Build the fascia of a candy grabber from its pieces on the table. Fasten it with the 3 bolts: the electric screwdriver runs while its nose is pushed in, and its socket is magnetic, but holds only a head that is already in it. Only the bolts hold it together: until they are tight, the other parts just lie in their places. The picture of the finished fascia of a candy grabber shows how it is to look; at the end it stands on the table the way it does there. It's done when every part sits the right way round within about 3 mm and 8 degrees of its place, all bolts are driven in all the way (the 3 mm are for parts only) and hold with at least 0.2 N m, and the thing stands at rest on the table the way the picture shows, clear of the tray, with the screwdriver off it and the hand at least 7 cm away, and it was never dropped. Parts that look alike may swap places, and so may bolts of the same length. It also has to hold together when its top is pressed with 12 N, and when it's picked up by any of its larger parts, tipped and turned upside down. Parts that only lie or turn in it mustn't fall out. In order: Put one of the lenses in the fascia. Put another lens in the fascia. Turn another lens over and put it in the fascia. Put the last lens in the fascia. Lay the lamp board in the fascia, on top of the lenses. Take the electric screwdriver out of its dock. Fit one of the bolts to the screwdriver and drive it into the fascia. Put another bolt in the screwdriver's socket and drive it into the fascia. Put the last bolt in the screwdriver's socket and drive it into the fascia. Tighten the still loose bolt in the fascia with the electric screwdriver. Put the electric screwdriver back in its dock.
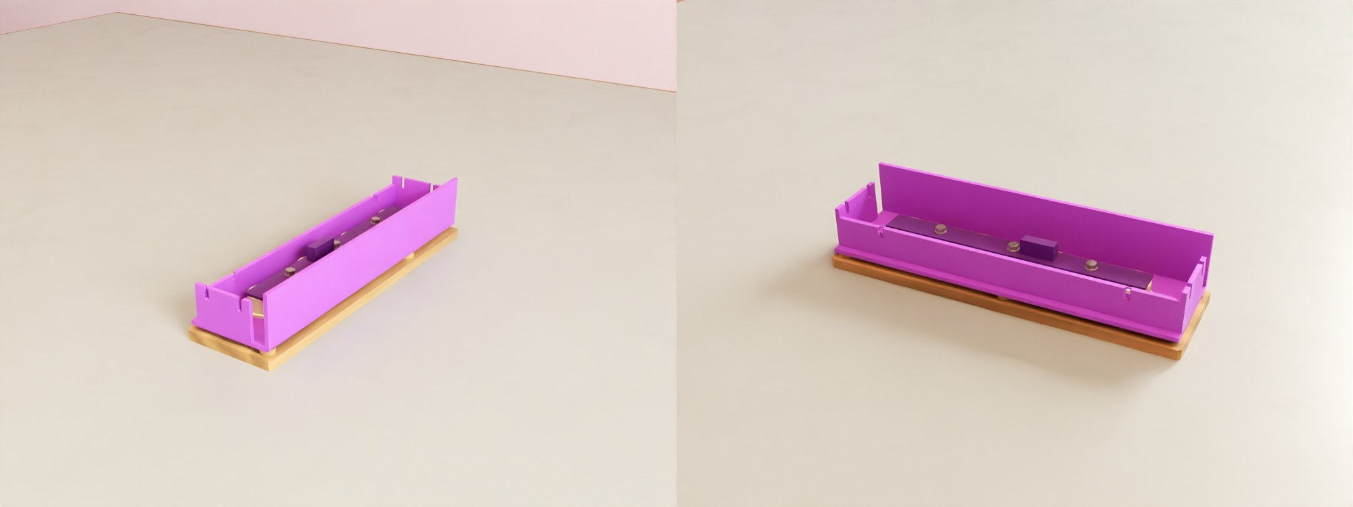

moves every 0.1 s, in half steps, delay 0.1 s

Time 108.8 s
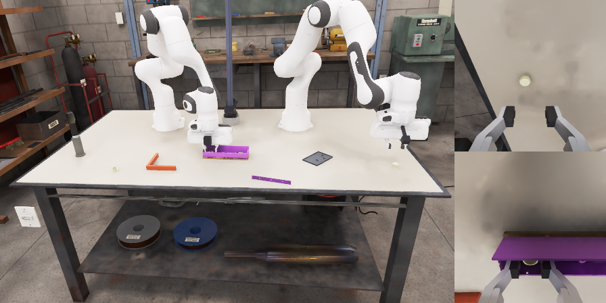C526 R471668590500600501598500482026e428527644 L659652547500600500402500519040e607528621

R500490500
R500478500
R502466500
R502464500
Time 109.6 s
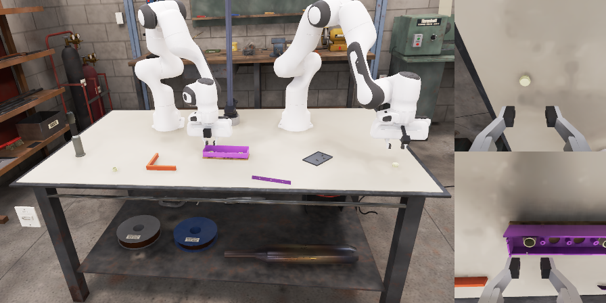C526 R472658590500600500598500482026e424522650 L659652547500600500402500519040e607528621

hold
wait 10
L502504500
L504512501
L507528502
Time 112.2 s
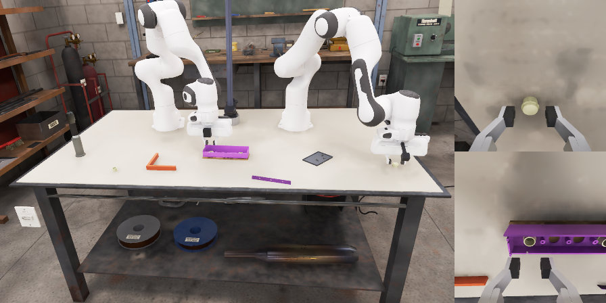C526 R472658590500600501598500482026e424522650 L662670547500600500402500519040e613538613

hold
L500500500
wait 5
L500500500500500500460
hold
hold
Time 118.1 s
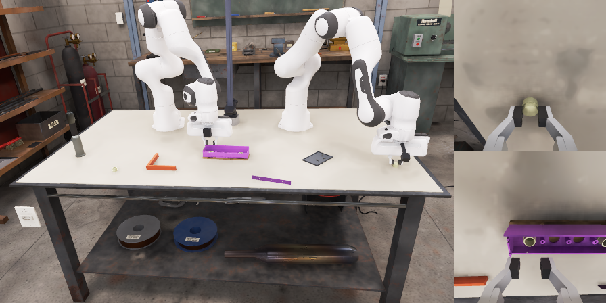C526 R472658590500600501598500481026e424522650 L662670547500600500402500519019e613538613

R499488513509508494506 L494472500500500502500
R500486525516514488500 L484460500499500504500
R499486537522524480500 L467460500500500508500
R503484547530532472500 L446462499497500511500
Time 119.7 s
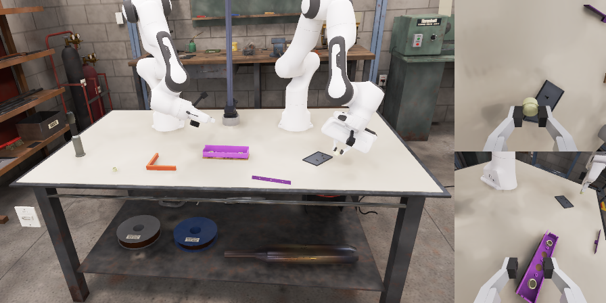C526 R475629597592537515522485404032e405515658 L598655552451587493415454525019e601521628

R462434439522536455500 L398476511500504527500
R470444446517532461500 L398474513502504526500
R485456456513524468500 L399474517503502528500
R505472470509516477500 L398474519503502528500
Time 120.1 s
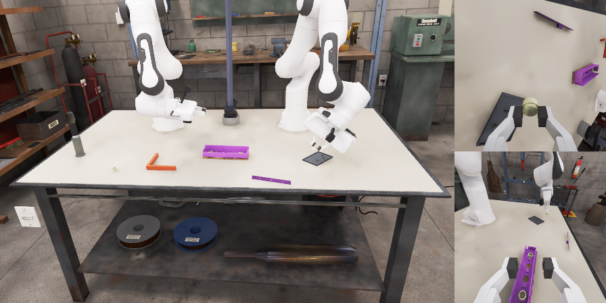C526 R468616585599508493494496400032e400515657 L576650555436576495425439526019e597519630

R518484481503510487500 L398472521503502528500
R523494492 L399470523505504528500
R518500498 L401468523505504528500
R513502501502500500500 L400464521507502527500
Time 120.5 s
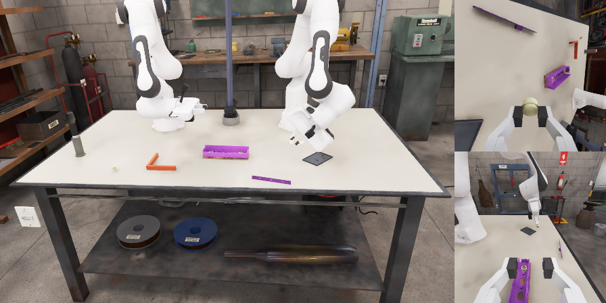C526 R471613582599500487487499401032e401516656 L554644559422562499439424525019e593517632

R504500501 L400460521507502527500
L402456518507504529500
L405456517509504529500
L406456519511502528500e495502497
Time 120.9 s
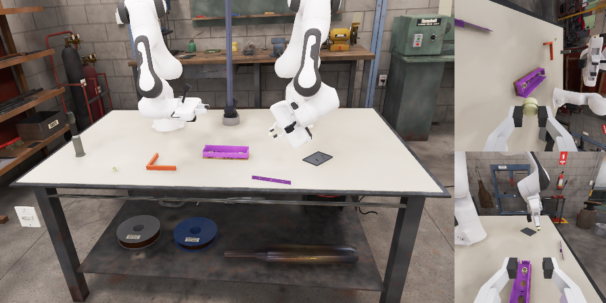C526 R472613582599500487487500401032e401516656 L533635564411546503456413522019e589517633

L407456523511502528500
L408456527512502530500
L409456531514502530500
L409454533514504530500
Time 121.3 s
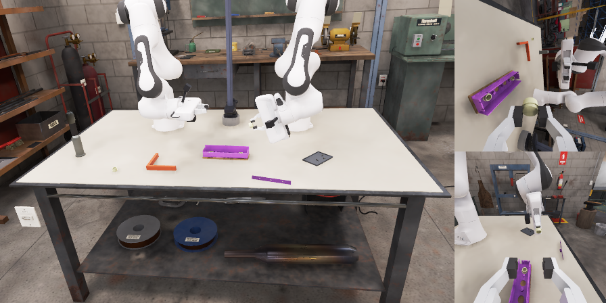C526 R472613582599500487487500401032e401516656 L511625570403524509477403513019e587517632

L411454532515504527500
L415456532515502525500
L421460530512502522500
L434470523510502516500
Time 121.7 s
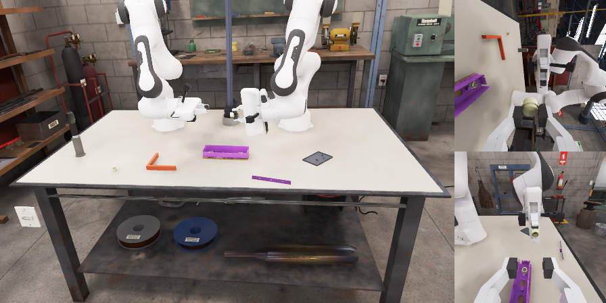C526 R472613582599500487487500401032e401516656 L492616577401505512495400503019e584517630

L446482516507500511500
L465492509503500505500
L479498505
L492500500
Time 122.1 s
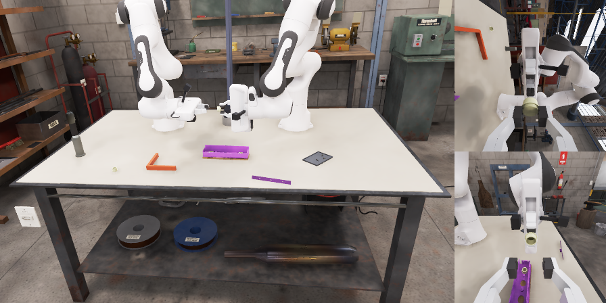C526 R472613582599500487487500401032e401516656 L484613580401500513500400500019e583519628

hold
hold
hold
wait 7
R504500499
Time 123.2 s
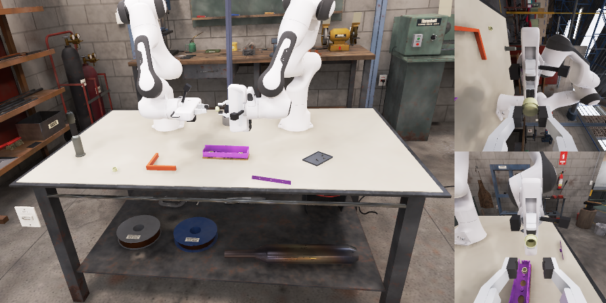C526 R472613582599500487487500401032e401516656 L484613580401500513500400500019e583519628

R510500498
R519500495
R527500493
R532500494
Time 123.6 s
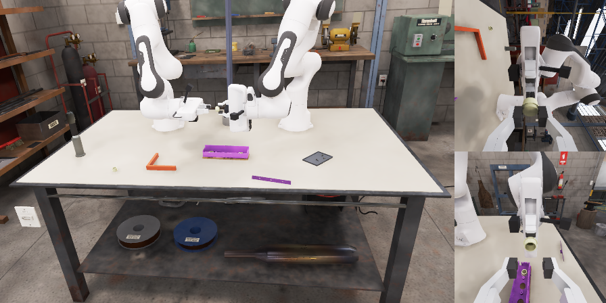C526 R476613581599500487487500401032e401517654 L484613580401500513500400500019e583519628

R526500498
R520500497
R514500497
R510500500
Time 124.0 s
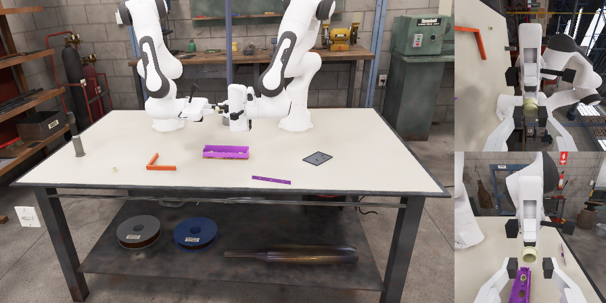C526 R481613580599500487487500401032e402517653 L484613580401500513500400500019e583519628

R507500502
R504500501
hold
hold
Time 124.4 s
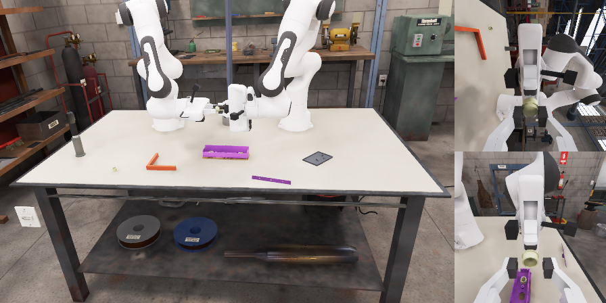C526 R482613580599500487487500401032e402517653 L484613580401500513500400500019e583519628

hold
hold
hold
R500500500500500500468
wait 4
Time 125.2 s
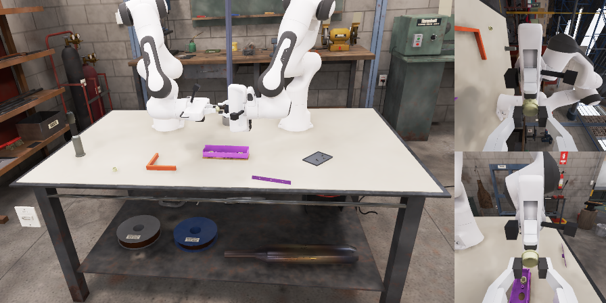C526 R482613580599500487487500401019e402517653 L484613580401500513500400500019e583519628

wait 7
L500500500500500500515
hold
hold
hold
hold
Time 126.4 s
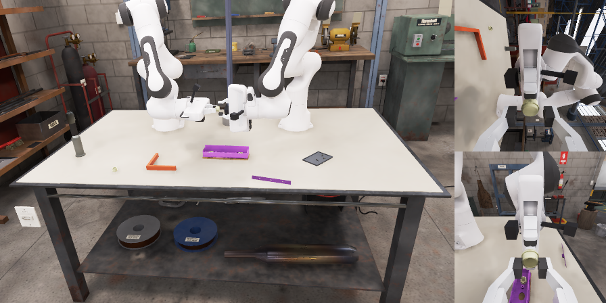C526 R482613580599500487487500401019e402517653 L484613580401500513500400500034e583519628

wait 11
R498502500 L502500500
R491502504498498500500 L512500499
R486506510497496505500 L528502497
R490514519495490512500 L544506493499500494500
R501526531492484518500 L555516488497500486500
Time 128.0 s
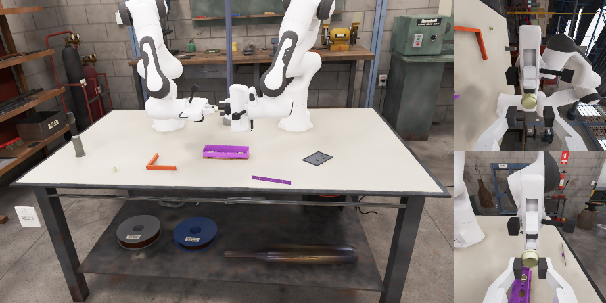C526 R480614582599502490490498401020e402517654 L488614579401500513500400500034e584518630

R515540544488476526500 L562528484495498472500
R526550553484470535500 L565542480492498461500
R531560556481466540500 L565552478492498451500
R532562556478464543500 L570558474490498443500
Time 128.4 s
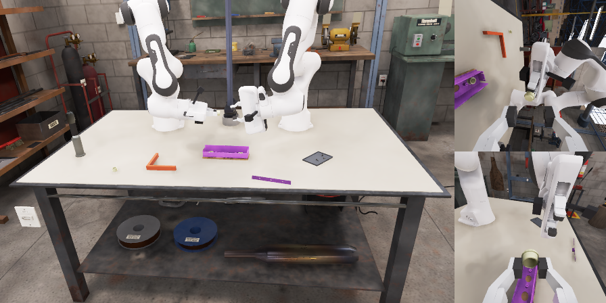C526 R484625593596526510514487402019e406517654 L503622575405528511472404505034e582514637

R525562549476464545500 L576556475491498438500
R516558541474464546500 L584552475491498438500
R508556531474462544500 L589544476491498440500
R502552524473462542500 L593534475492498442500
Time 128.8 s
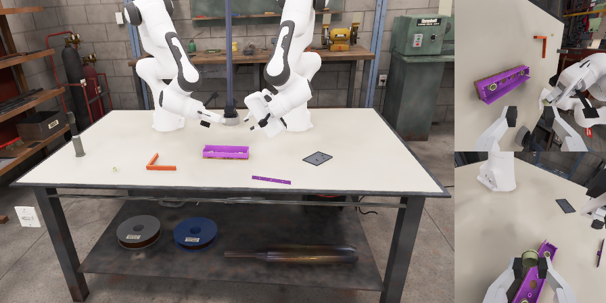C526 R488637601580554526542479411020e411518653 L518632570422562507438422509034e579512642

R498546515471464540500 L598524478494498444500
R493542506469464541500 L602516481495498446500
R488536495468464539500 L605510482495498448500
R485528483467464539500 L607506484496498450500
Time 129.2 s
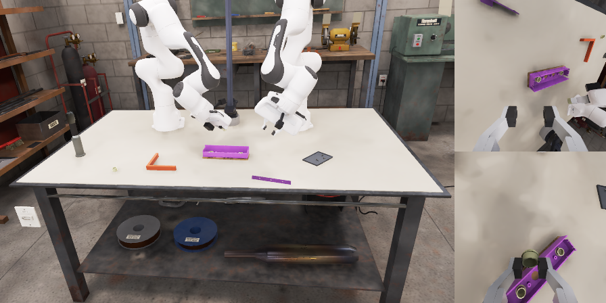C526 R487647604552580531571480432020e417519652 L540637566452588503413452511034e577511647

R485522473466462537500 L608498485498498451500
R487516466466462535500 L604490486499498453500
R489512457465464533500 L590484490498500459500
R491508455467468531500 L572484492498500467500
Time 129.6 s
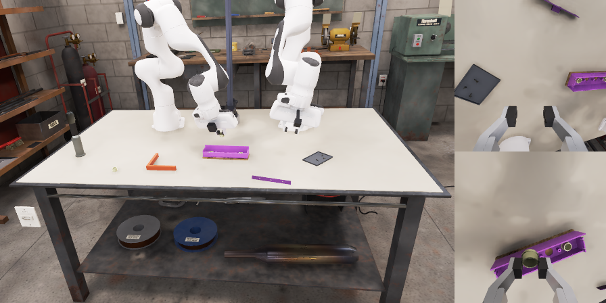C526 R484651597521596520591488460020e422520652 L562636563485599501402485510034e578510651

R492514459469472526500 L550488496499500478500
R495520464476478520500 L531494499500500485500
R496528476485486514500 L512496499
R496528484491494506500
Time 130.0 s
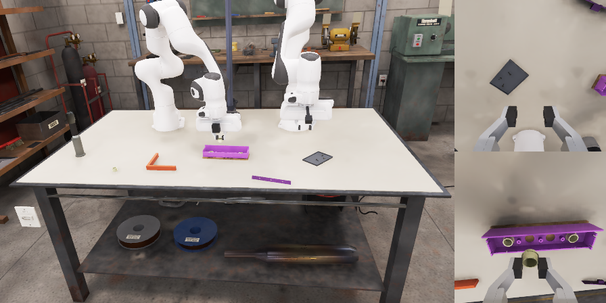C526 R483655589501600502598500481019e427523650 L572633562500600501401500510034e578510653

R497524495497498503500 L500500500
R498518499
hold
hold
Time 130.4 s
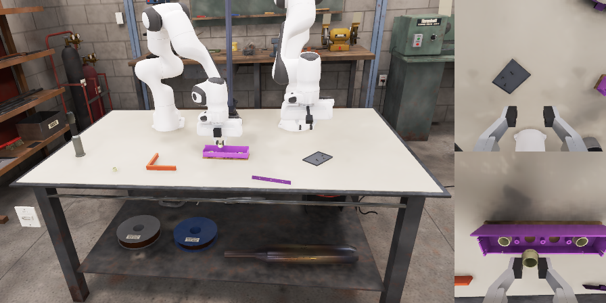C526 R482659588500600501598501482019e429525648 L572633562500600500401500510034e578510653

R500498500
hold
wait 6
R500504500
R500508500
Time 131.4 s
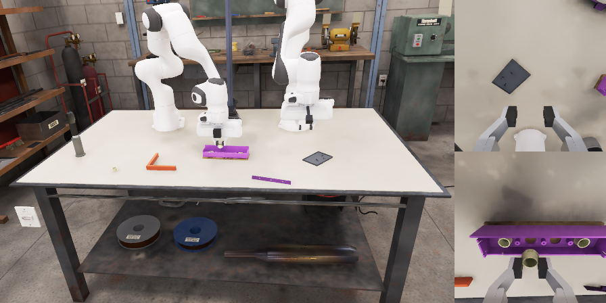C526 R482659588500600501598501481019e429525648 L572633562500600501401500510034e578510653

R500516500
R502524500
R502530500
R500524500
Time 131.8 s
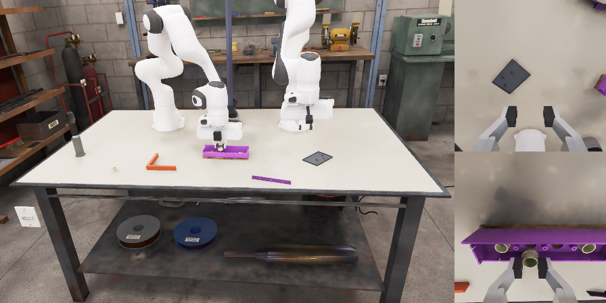C526 R483664588500600501598501481019e431528645 L572633562500600501401500510034e578510653

R500518500
R500512500
R500508500
R500504500
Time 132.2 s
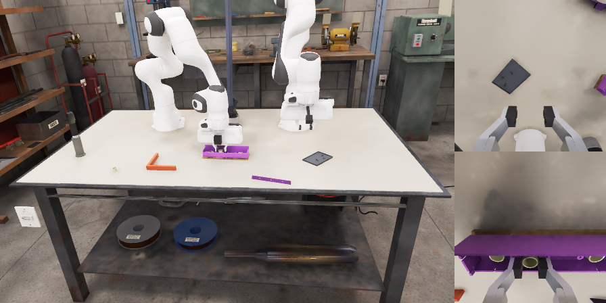C526 R483667588500600501598500481019e432529643 L572633562500600501401500510034e578510653

R500504500
R500504500
R498504500
R500504500
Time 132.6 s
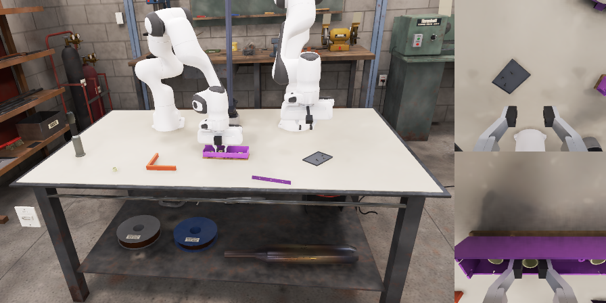C526 R483667588500600501598500481019e432530643 L572633562500600501401500510034e578510653

hold
hold
hold
hold
hold
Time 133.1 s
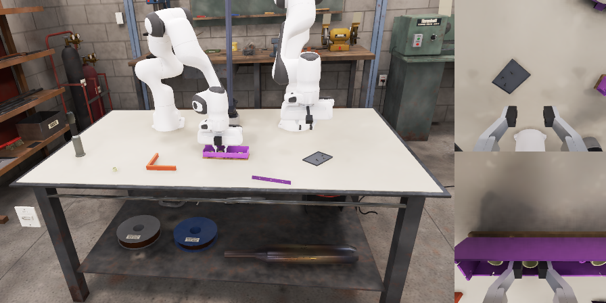C526 R483668588500600501598500481019e432530643 L572633562500600501401500510034e578510653

hold
hold
R500500502
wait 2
R500500500500500500515
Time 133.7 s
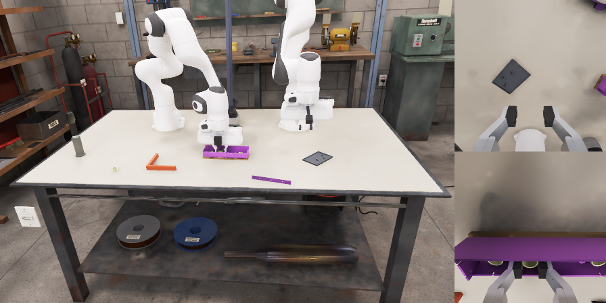C526 R483668588500600501598501481019e432530643 L572633562500600501401500510034e578510653

R500500500500500500507
hold
hold
hold
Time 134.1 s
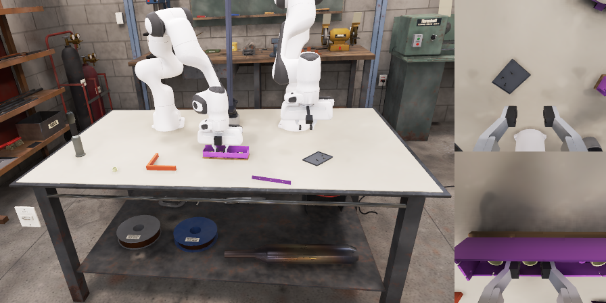C526 R483668588500600501598500481027e432530643 L572633562500600501401500510034e578510653

hold
R500496500
R500486500
R500474500
R500464500
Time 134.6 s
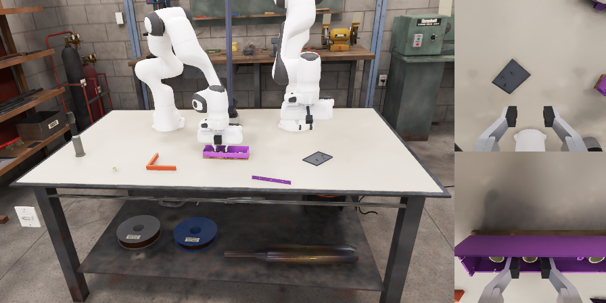C526 R483665588500600500598500481026e431528644 L572633562500600501401500510034e578510653

R500462500
R500468500
R499480502500500500500
hold
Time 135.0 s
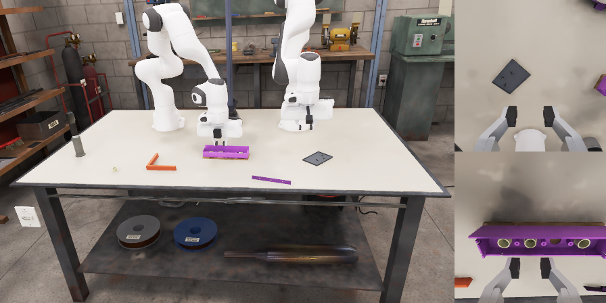C526 R482658588500600500598500481026e429525648 L572633562500600501401500510034e578510653

R500498500
hold
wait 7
R498498500
R494494500
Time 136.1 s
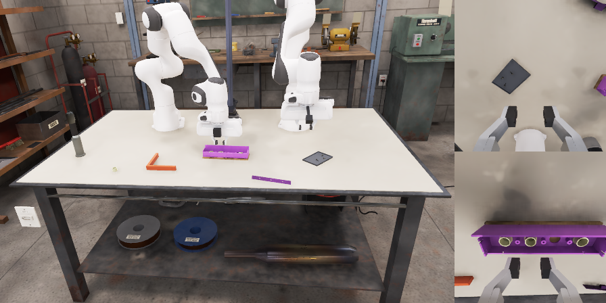C526 R482658588500600500598500481026e429524649 L572633562500600501401500510034e578510653

R485488498500500500514
R468484494
R448482488
R428484483
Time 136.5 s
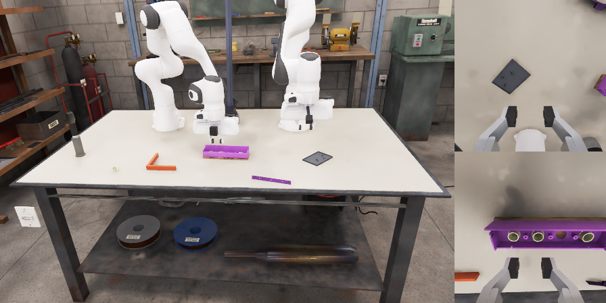C526 R476655587500600500598500482040e425522651 L572633562500600501401500510034e578510653

R413486481
R403490477
R400492478
R400496480
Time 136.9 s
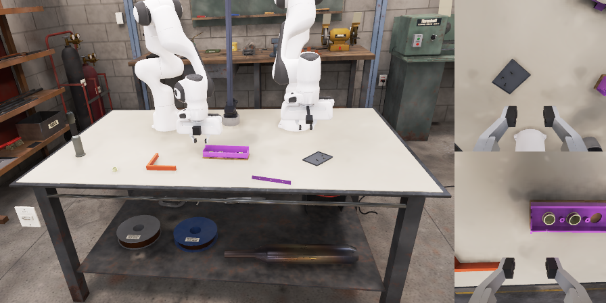C526 R453652582500600500598500482040e418519653 L572633562500600501401500510034e578510653

R402496479
R402494479
R402492479
R403492481
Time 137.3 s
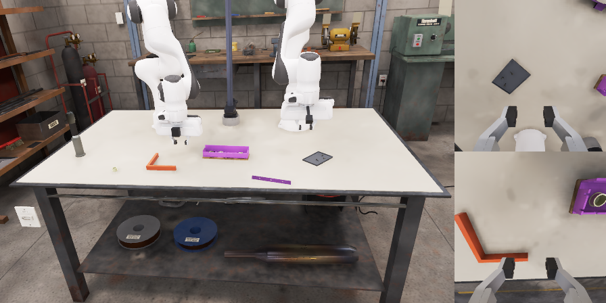C526 R432651578500600500598500482040e411517654 L572633562500600501401500510034e578510653

R400492480
R396492479
R396494479
R398494478
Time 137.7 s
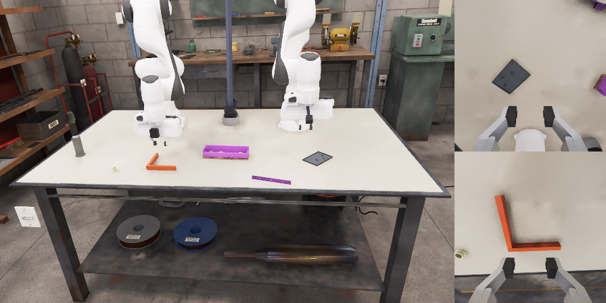C526 R410650574500600500598500482040e405516655 L572633562500600500401500510034e578510653

R400494480500502500500
R402494479
R402494479
R400492480
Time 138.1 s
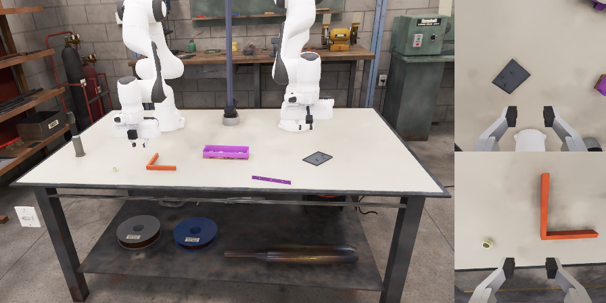C526 R389648569501600501598500481040e399517653 L572633562500600500401500510034e578510653

R401494482
R409500483
R424508486
R444514489
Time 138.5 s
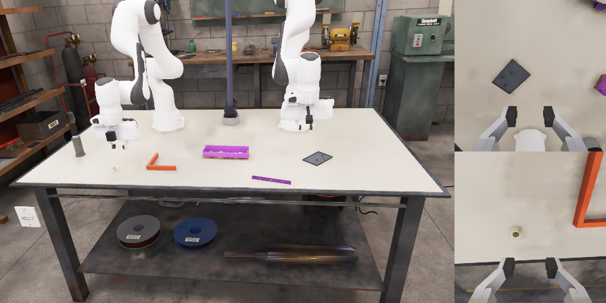C526 R370649566501600501598500481040e394520650 L572633562500600501401500510034e578510653

R463520493
R483520496
R494518500
hold
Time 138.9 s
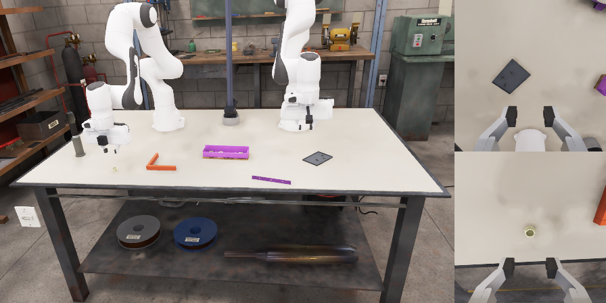C526 R367653565500600501598500481040e391522647 L572633562500600501401500510034e578510653

hold
hold
hold
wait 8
R500506500
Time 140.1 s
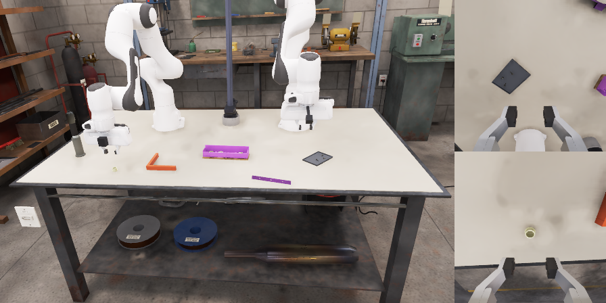C526 R367653565500600500598500481040e392522646 L572633562500600501401500510034e578510653

R500514498
R500530498
R500544498
R500554500
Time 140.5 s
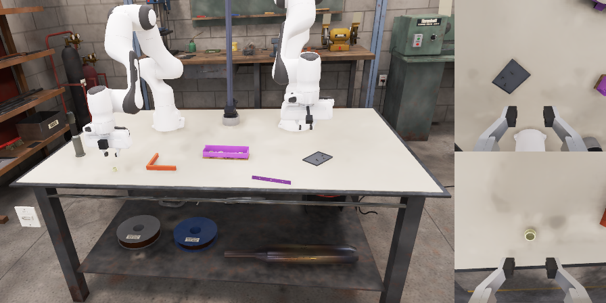C526 R367660565500600501598500481040e390525643 L572633562500600501401500510034e578510653

R500554500
R502546500
R502530500
R501516498
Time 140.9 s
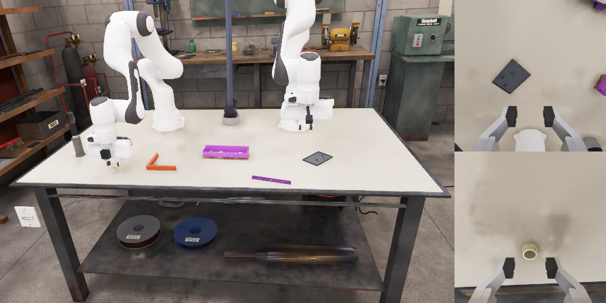C526 R367668565500600501598500481040e389531637 L572633562500600501401500510034e578510653

R500512500
R500510500
R500506500
R500504500
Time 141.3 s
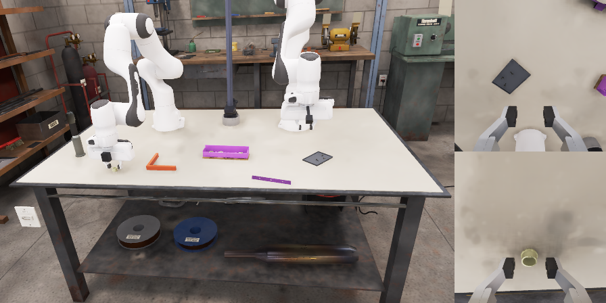C526 R367670565500600500598500481040e389532635 L572633562500600501401500510034e578510653

R500504500
hold
hold
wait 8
R498500500
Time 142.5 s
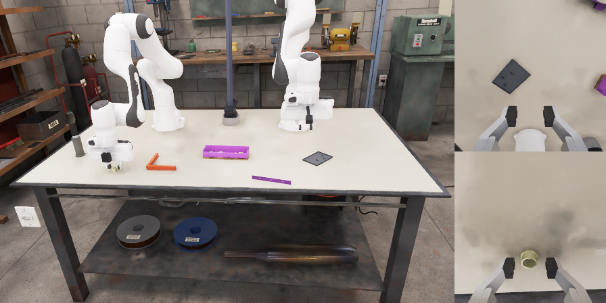C526 R367670565500600500598500481040e388532635 L572633562500600501401500510034e578510653

R498498500
hold
hold
hold
